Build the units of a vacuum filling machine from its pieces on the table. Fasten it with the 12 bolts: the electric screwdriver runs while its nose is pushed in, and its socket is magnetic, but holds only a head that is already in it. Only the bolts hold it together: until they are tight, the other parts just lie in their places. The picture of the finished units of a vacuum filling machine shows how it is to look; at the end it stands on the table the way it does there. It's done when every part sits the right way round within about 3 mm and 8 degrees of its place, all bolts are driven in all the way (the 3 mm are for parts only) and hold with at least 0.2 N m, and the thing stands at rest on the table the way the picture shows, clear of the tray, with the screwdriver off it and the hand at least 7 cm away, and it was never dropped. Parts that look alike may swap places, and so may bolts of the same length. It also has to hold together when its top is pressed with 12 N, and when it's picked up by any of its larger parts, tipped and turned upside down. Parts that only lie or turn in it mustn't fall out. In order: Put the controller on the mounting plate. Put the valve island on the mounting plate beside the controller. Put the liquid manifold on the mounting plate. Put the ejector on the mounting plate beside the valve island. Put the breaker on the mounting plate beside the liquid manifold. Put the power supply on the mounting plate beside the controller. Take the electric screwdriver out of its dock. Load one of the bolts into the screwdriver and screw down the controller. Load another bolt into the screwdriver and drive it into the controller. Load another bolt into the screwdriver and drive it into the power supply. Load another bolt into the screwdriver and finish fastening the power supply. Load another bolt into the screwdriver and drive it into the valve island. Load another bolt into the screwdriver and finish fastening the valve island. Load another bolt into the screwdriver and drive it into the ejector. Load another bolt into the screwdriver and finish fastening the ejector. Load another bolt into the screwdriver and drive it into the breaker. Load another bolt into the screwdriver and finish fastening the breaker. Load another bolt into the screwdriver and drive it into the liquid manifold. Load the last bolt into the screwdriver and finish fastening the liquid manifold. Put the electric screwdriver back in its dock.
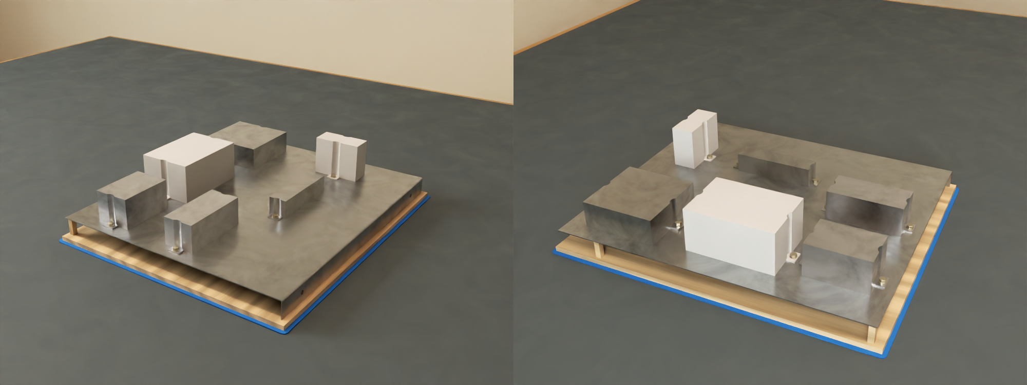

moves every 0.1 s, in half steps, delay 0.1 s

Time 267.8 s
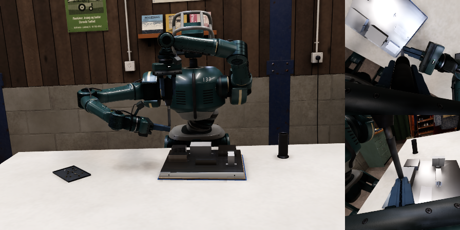C512 R492587603593526525526499403002e399558650 L494551603500600501404501470033e565513617

hold
hold
hold
R498500501
R496506500502502503500 L501494502
R489514497510504508500 L508494505500506500500
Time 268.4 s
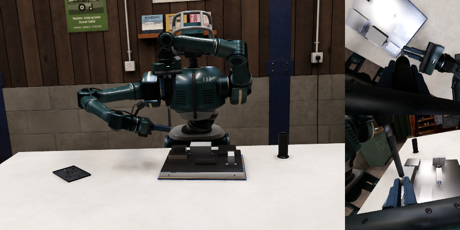C512 R492587603593527525526500404008e399558650 L494551603501600501405501470033e565513617

R472520493522510517500 L523504511500516500500
R457524491536516527500 L538524519500524500500e548502487
R446524489543520535500 L553544528500534500500
R439520486547524539500 L560558533500540500500
R437518485549528541500 L561562530502538499500
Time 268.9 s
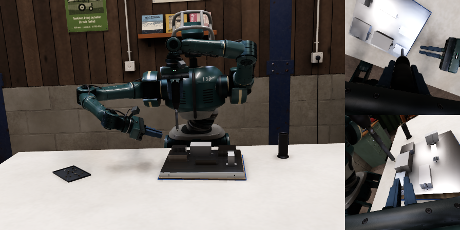C512 R483592601589538523513526404008e398555652 L501556607501600500401501487033e575514615

R437518485546530540500 L554558526502532499500
R437520482545532538500e500472504 L536556516500522500500
R436520481543534539500 L517554508500512500500e520522490
R437520482542536538500 L504550502
R438520487539540537500 L500540500
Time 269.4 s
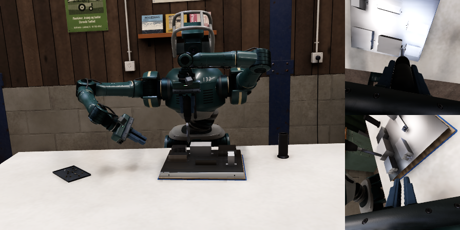C512 R464597597576562520468563429008e397548654 L513573612501600500401501513033e587522610

R436520488538544538500 L499528498
R436518488535546537500 L500512500
R435518486534546536500
R432518485531548535500e499496503
R432516485529550536500 L500498500
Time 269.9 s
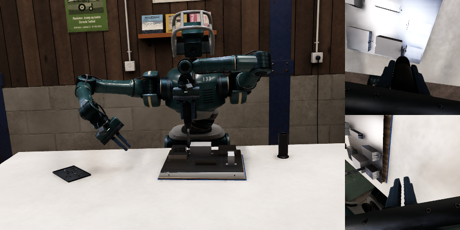C512 R449602594562577515429563469008e397544656 L512579612501600500401501513033e587524609

R432516488528552534500e496502505
R435514486524554532500
R434518484521556534500
R436518483518558533500e500502500
R434518484516558533500
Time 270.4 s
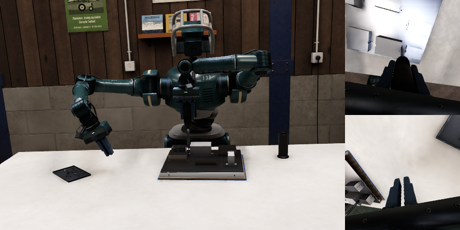C512 R430606590540591510411536528008e397543657 L512579612501600500401501512033e587524608

R432520485513560529500
R434516484511560529500e502506499
R437516485508560528500 Le499502503
R435514486505560530500
R435514486501560528500e498506501
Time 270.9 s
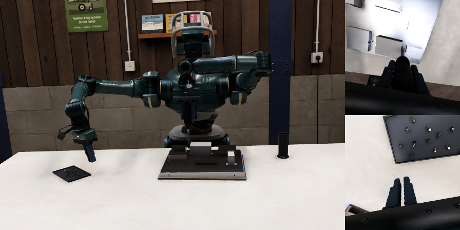C512 R414610586520598504431511571008e397544657 L513579612501600500401501513033e587525609

R436520488499556524500
R450524491500544519500
R470524493498530513500
R485522498
R494514499499504503500
